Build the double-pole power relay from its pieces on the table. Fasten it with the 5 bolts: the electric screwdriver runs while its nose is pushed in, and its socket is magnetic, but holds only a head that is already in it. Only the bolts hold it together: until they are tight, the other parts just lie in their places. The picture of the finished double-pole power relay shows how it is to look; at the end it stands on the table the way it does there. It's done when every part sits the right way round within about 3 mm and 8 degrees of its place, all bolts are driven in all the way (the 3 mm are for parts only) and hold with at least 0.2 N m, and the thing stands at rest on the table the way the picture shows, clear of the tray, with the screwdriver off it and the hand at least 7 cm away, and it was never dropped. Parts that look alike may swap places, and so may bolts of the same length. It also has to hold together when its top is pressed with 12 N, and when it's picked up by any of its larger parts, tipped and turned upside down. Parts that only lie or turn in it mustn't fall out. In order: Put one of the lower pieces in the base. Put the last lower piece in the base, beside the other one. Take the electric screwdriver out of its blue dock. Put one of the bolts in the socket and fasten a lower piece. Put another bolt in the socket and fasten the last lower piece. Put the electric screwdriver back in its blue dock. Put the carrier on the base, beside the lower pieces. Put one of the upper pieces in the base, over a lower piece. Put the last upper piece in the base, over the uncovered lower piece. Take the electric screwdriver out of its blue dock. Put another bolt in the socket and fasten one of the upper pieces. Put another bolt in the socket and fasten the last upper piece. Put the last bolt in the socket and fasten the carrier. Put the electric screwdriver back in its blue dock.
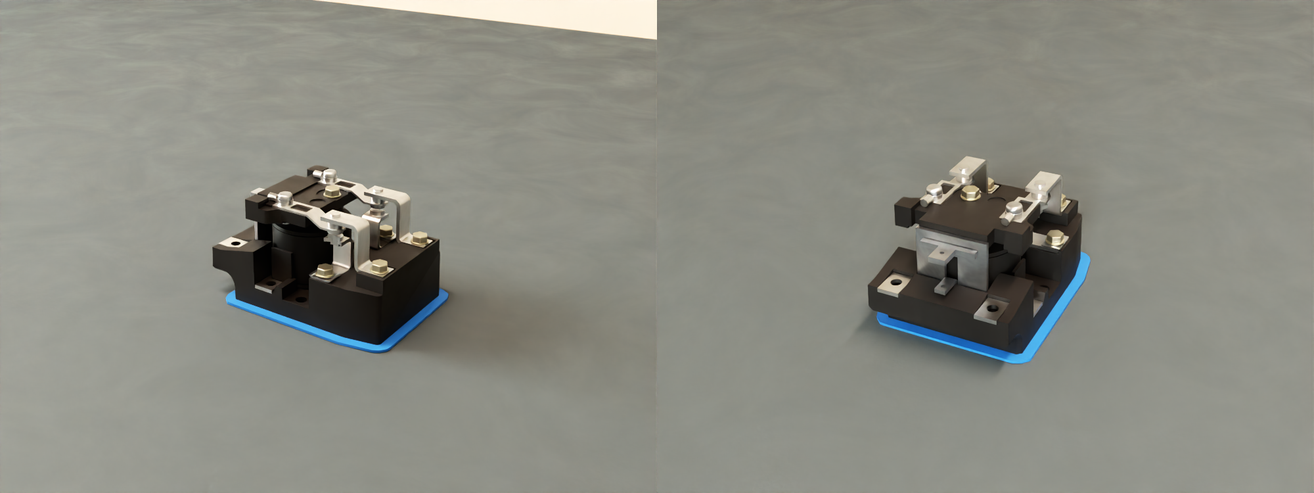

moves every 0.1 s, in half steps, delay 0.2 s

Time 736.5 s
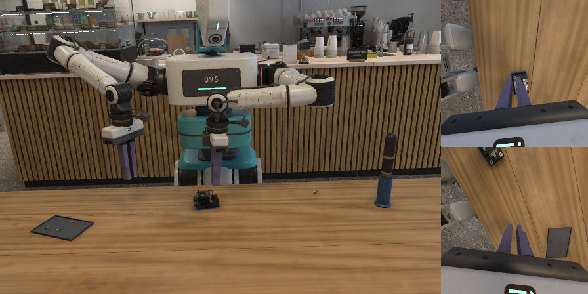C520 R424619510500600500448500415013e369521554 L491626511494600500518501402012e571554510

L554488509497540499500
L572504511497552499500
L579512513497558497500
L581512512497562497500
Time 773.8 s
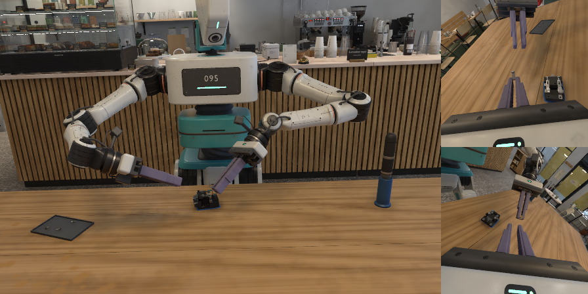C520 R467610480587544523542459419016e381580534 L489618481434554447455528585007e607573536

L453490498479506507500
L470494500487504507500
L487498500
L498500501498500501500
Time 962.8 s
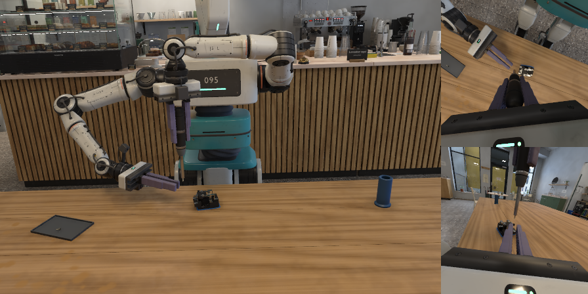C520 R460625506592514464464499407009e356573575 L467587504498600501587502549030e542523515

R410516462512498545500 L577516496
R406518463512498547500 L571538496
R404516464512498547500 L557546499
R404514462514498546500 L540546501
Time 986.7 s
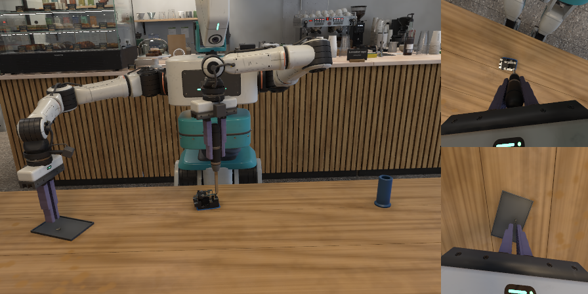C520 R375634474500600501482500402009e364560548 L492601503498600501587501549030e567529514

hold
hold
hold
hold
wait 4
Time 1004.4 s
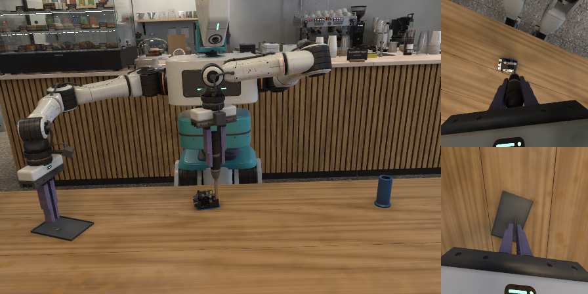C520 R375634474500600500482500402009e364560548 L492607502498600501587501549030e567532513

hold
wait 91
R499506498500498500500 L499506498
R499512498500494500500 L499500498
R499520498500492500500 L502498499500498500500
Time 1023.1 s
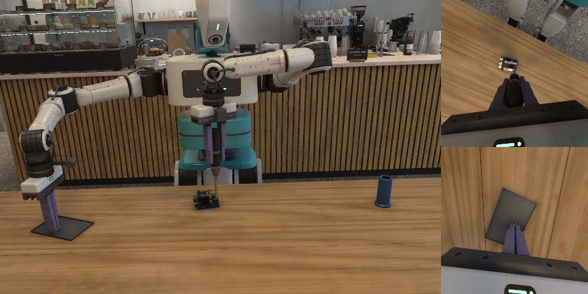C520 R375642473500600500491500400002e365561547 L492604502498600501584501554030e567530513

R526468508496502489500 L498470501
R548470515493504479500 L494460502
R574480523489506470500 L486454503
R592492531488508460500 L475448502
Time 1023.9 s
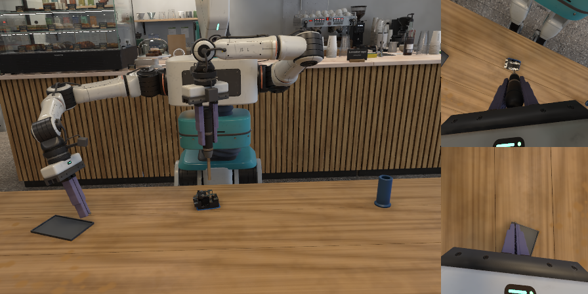C520 R399634481533593487483492402002e358561561 L486588503499600501585501553030e561524515

R604488535487508452500 L443478501498504501500
R603486538487506452500 L446492502498504501500
R600484537489506451500 L454504501500504500500
R599484533490506453500 L466512501501504502500
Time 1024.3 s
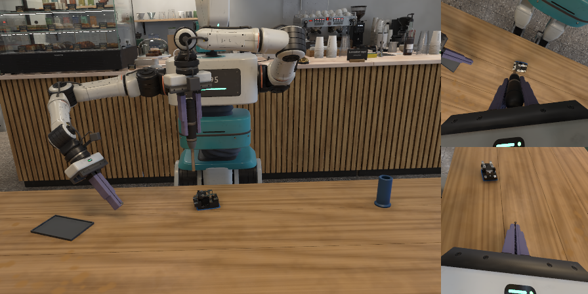C520 R423632489563574476474490404002e354562572 L474581503499600501586501551030e549520516

R598484531490504453500 L478518499
R598484531490504453500 L487520500
R592486533490504455500 L494518500
R583488532492502458500e511546488 L498512501
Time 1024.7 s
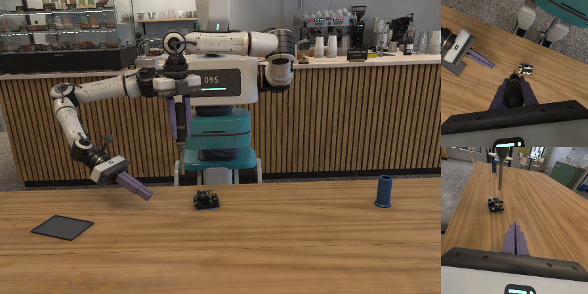C520 R445628497584545468468493406002e354564577 L467585503498600501587501549030e542522515

R569488528494502464500
R555490523494502472500
R538492516496502482500 L500498500
R523494511499500490500
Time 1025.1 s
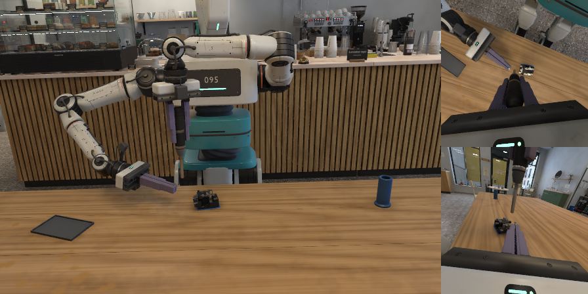C520 R462625503592517465464499407002e356574575 L466587503498600501587501549030e541524515

R510498505498498494500
R503500501
R500500500500500500500
hold
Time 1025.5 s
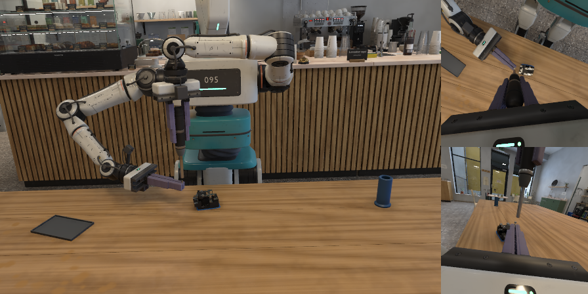C520 R466624505593509464464499407002e358579575 L466587503498600501587501549030e541524515

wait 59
L500500500
L498504505
L496508508
L496510506
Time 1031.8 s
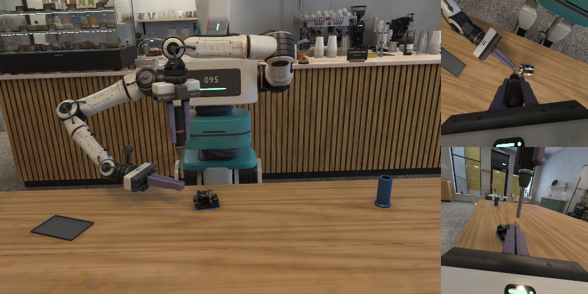C520 R466624505593510464464500407002e358579575 L466587503498600501587501549030e541524515

L499508504
L501506502
Le499494503
L500500500
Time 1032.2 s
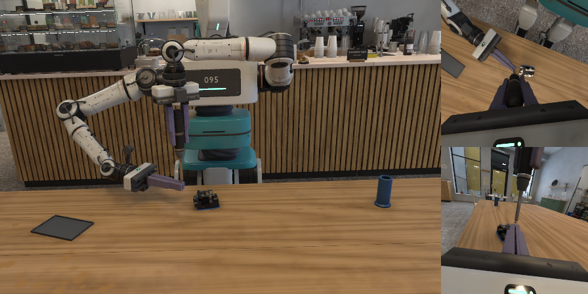C520 R466624505593510464464500407002e358579575 L465589504498600501587501549030e541525514

hold
hold
hold
hold
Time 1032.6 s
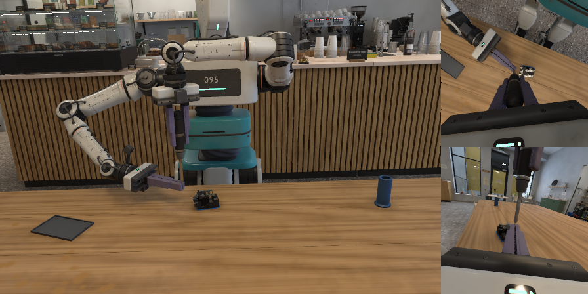C520 R466624505593510464464500407002e358579575 L466590504498600501587501549030e541524515

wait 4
L500500500
hold
R501498502
hold
hold
L499500498
hold
hold
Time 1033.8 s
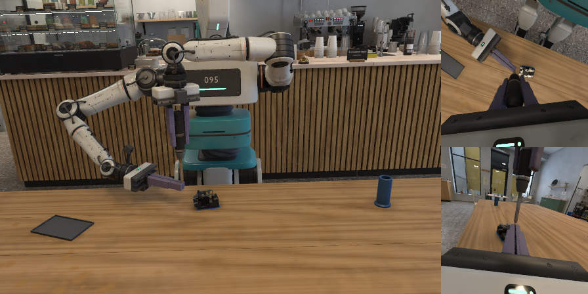C520 R466624505593510464464500407002e358579575 L466590504498600501587501549030e541524515

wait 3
L499500498
L501500496
hold
L504500499
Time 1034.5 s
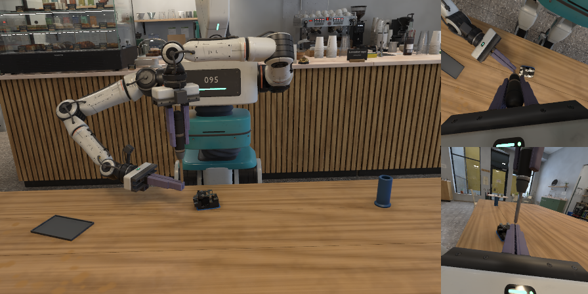C520 R466624505593510464464500407002e358579575 L465590504498600502587501549030e540524514

L504498501496500499500
L503498501
L501500502
R498500501 L496500501
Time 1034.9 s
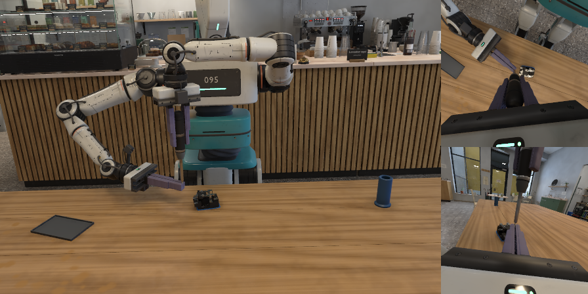C520 R466624505593510464464500407002e358579575 L466590504497600502587501549030e541524514

hold
L496500499
hold
L499500496
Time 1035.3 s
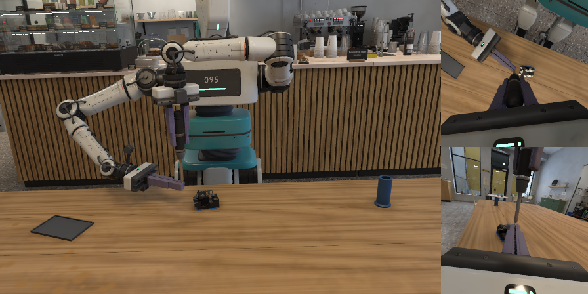C520 R466624505593510464464500407002e358579575 L465590505498600501587501549030e540524515

L501500497
L504500499
L502502499
L501504497
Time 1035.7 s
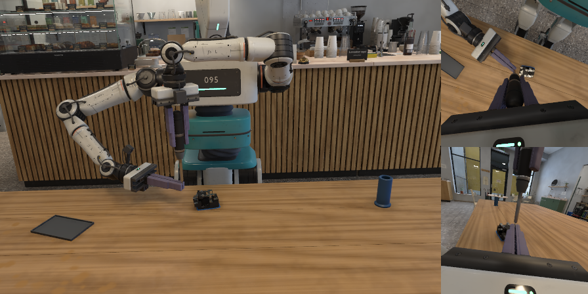C520 R466624505593510464464500407002e358579575 L465590504498600501587501549030e540524515

L499506498
L500506500
L500506500
L499508498
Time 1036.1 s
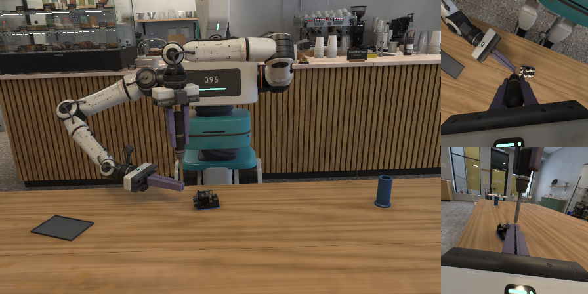C520 R466625505593510464464500407002e358579575 L465591504498600501587501549030e541525514

hold
L499506498
L500506500
L500508500
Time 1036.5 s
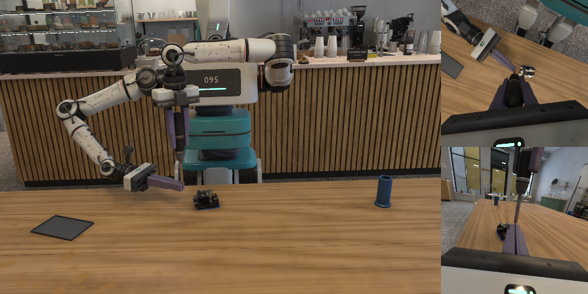C520 R466625505593511464464500407001e358579575 L465592504498600501587501549030e540525514

L500508500
hold
L500506500
L499508498
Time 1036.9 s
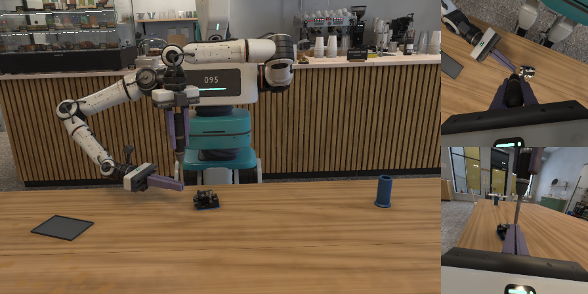C520 R466625505593510464464500407002e358579575 L465592504498600501587501549030e540525514

L499508498
L500508500
L500508500
hold
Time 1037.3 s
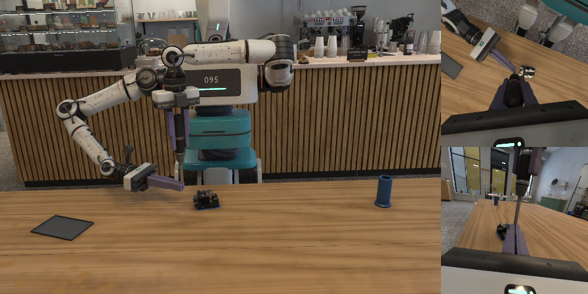C520 R466625505593511464464500407002e358579575 L465593504498600501587501549030e540525514

hold
hold
R503494501499500498504
L500504500
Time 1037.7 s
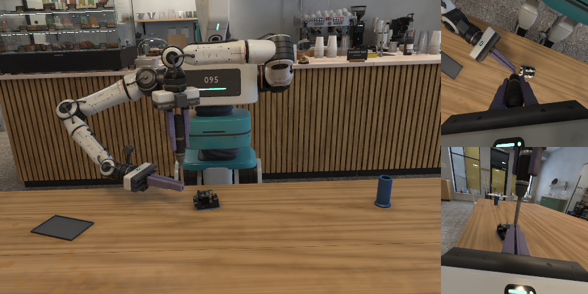C520 R466625505593511464464500407002e358579575 L466593504498600501587501549030e540526514

L498498501
L498492501
L498494501
hold
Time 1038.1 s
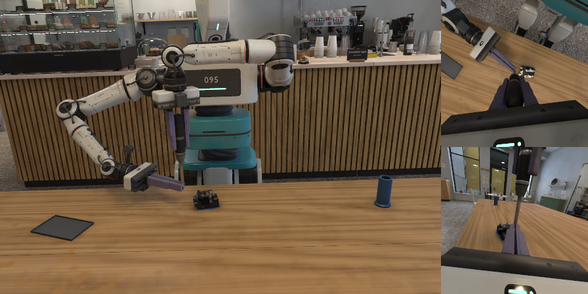C520 R466625505593511464463500407002e358579575 L466592504499600501587501549030e540525514

R500500500499498498504
hold
hold
hold
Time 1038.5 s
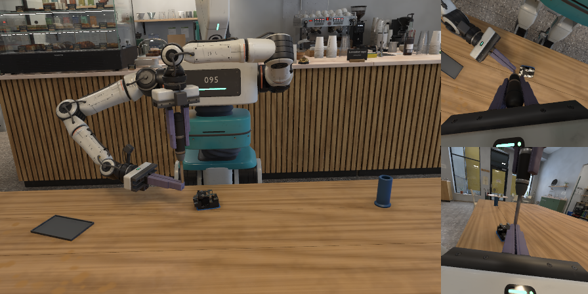C520 R466624505593510464464500407001e358579575 L466592504499600501587501549030e540525514

hold
hold
hold
hold
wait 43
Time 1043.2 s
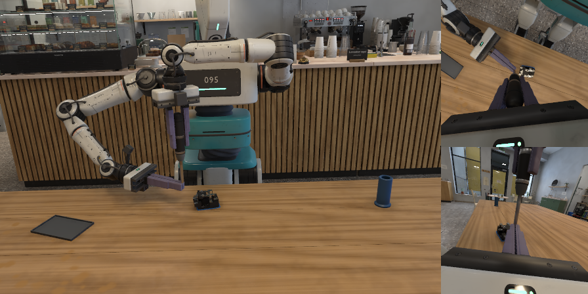C520 R466624505593510464464500407001e358579575 L466592504499600501587501549030e540525514

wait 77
R501500502498500501514
R501500502498500501508
R500500500500500500500
hold
hold
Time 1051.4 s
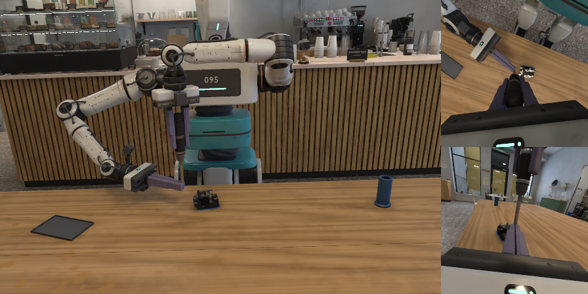C520 R466624505593510464464499407001e358579575 L466592504499600501587501549030e540525514

hold
R494500502 L502494499
R484502508 L502488499
R469504509505500507540 L503480501
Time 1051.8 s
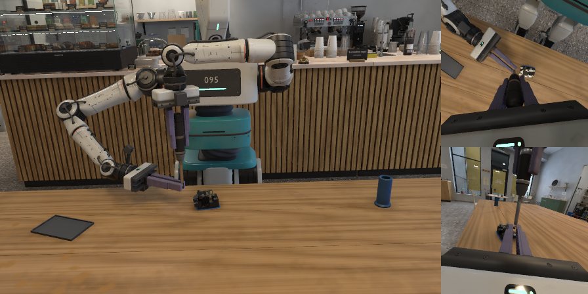C520 R466624505593510464464499407009e358579575 L465592504498600501587501549030e540525514

R456502507509500518540 L505474502
R451498507514500527540 L515480501
R453498504518502532537 L527498503
R454498501518502534500 L534510505
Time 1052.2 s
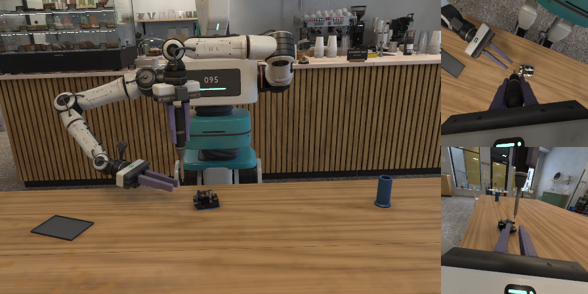C520 R458625507592520465464501407034e355573578 L466588504498600500587502549030e541523515

R452498502519500536500 L536514504e535500498
R450498503519502536500 L537516504
R448498503519504536500 L539518503
R443496505521502541500 L536520504
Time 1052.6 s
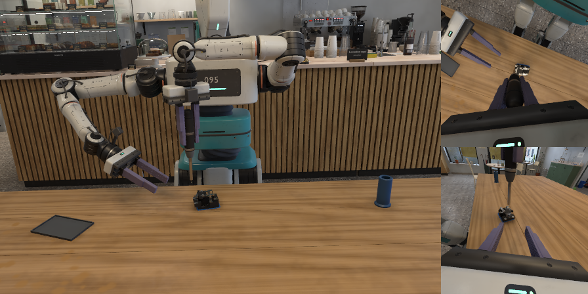C520 R448624508582548469463504407060e353560583 L474590505498600500587502549030e548523514

R430494506526504550500 L531522504502500499500
R419492505526506556500 L523520500
R417490504526506556500 L513516500
R417490506526508555500 L504508501
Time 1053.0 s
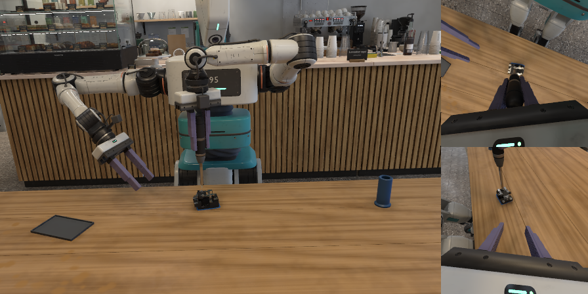C520 R434623509560577478458506409060e353555586 L482595506498600501587501549030e556526513

R419490505526508555500e507514436 L500502500
R427488504522506550500
R440488504517504543500
R456492507513502531500
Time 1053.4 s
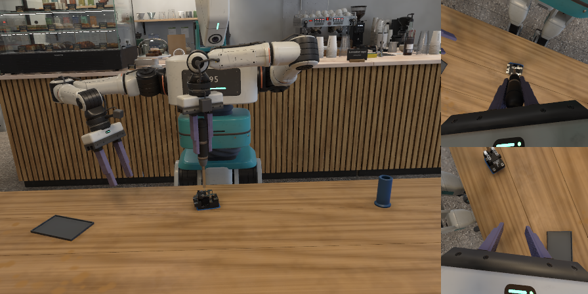C520 R415620510522597491451503413060e353558577 L482597506498600501587501549030e558527513

R472494506510502522500
R487498505507502513500e505496479
hold
R500500500
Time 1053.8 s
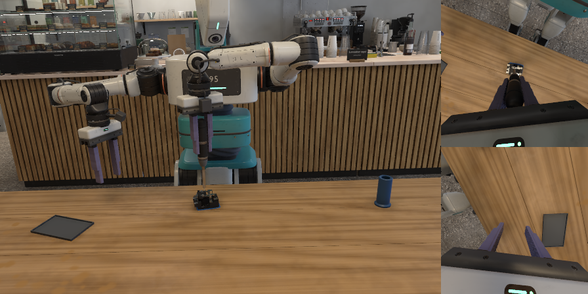C520 R407619511501600499448500414060e355560568 L482597506498600501587501549030e558527513

hold
hold
hold
hold
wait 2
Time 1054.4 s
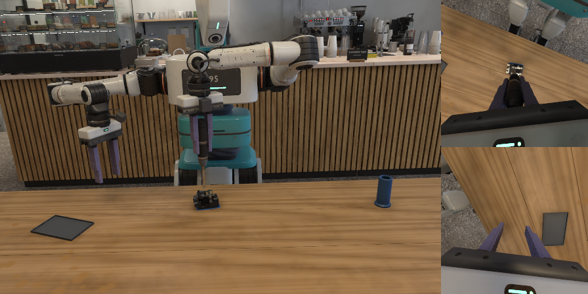C520 R406618511500600500448500415060e356559566 L482597506498600501587501549030e558526513

hold
hold
hold
hold
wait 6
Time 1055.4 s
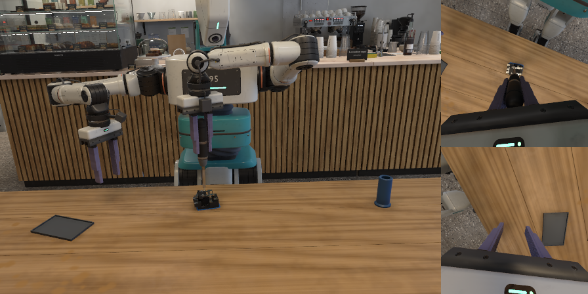C520 R406619511500600500448500414060e356559566 L482597506498600501587501549030e558526513

hold
hold
hold
hold
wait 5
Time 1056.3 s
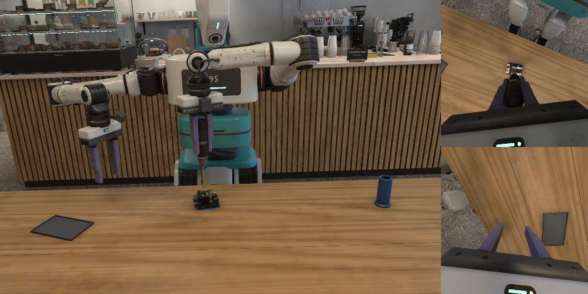C520 R406619511500600500448500414060e356559566 L482597506498600501587501549030e558526513

hold
hold
hold
hold
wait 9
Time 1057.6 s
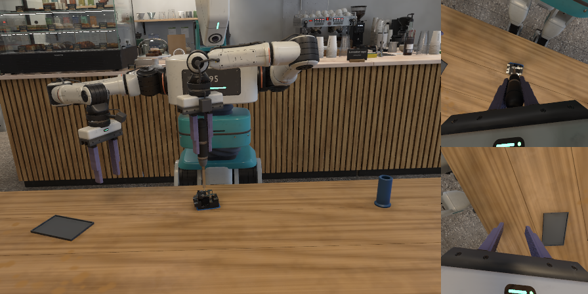C520 R406619511500600500448500414060e356559566 L482597506498600501587501549030e558526513

hold
hold
hold
hold
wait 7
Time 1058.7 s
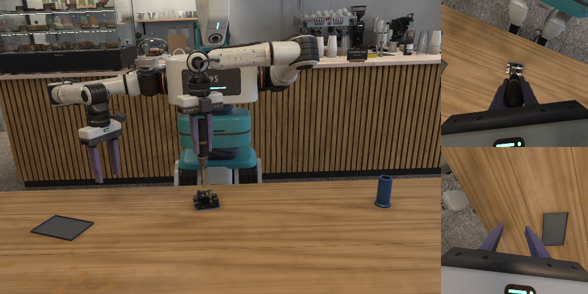C520 R406619511500600500448500414060e356559566 L482597506498600501587501549030e558526513

hold
hold
hold
hold
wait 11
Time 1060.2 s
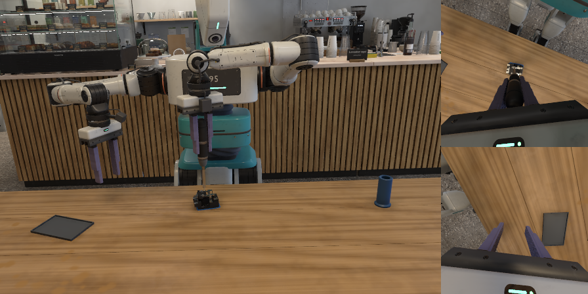C520 R406619511500600500448500414060e356559566 L482597506498600501587501549030e558526513

hold
hold
hold
hold
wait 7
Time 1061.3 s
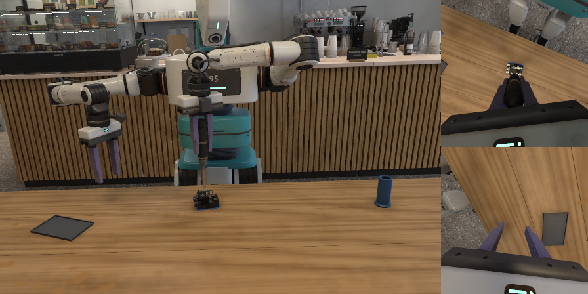C520 R406619511500600500448500414060e356559566 L482597506498600501587501549030e558526513

hold
hold
hold
hold
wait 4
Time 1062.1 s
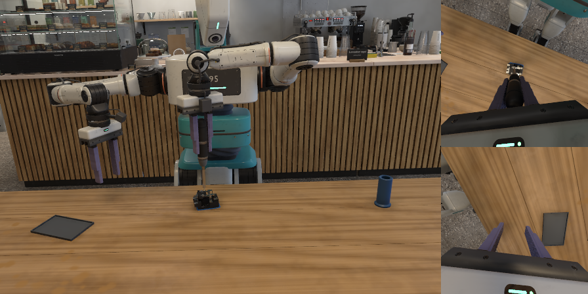C520 R406619511500600500448500414060e356559566 L482597506498600501587501549030e558526513

hold
hold
hold
hold
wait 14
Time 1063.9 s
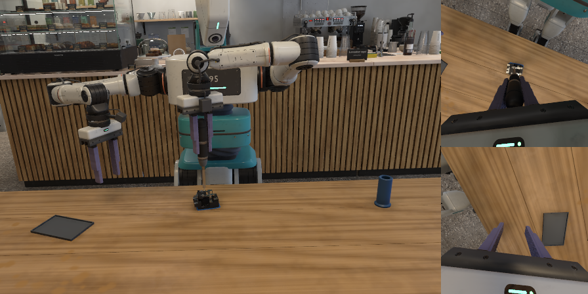C520 R406619511500600500448500414060e356559566 L482597506498600501587501549030e558526513

hold
hold
hold
hold
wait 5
